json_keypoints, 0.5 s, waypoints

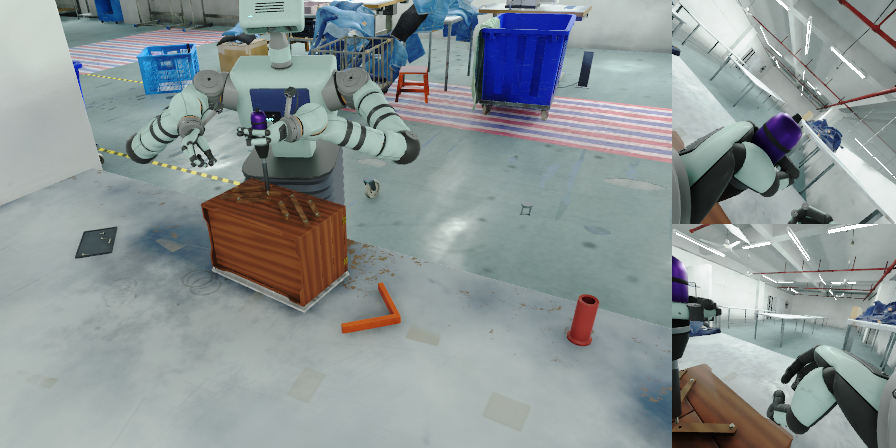R 610 -65 285, 34 60 -72, 94 -22 26, 5, tips 15 27 91, 15 52 91, 5 37 62. L 615 19 371, 27 -96 5, -96 -26 3, 0, tips 11 -37 96, 17 -26 97, 5 -37 68. Base. Camera 1683 390 750, -86 -13 -49, -13 99 -4
{"right": {"points": [569.8, -137.2, 371.2, 598.8, -62.0, 281.4, 622.1, -67.4, 287.8], "thumb": [14.5, 27.1, 90.6], "index": [15.4, 52.1, 91.5], "middle": [4.8, 36.9, 62.3]}, "left": {"points": [583.3, 134.2, 364.4, 605.6, 16.1, 371.1, 624.9, 21.4, 370.5], "thumb": [11.1, -37.5, 96.2], "index": [17.2, -25.9, 96.8], "middle": [4.8, -36.7, 68.4]}, "base": [0.0, 0.0, 0.000]}

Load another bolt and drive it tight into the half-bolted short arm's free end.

{"right": {"points": [569.1, -137.3, 371.6, 598.3, -62.2, 281.9, 621.4, -67.5, 288.2], "thumb": [14.4, 27.3, 90.8], "index": [15.3, 52.2, 91.4], "middle": [4.7, 36.9, 62.4]}, "left": {"points": [582.7, 134.3, 363.8, 605.4, 16.2, 369.4, 624.6, 21.5, 368.7], "thumb": [25.1, -53.2, 89.4], "index": [21.1, -9.4, 83.4], "middle": [5.1, -36.3, 62.0]}, "base": [0.0, -0.1, 0.000]}
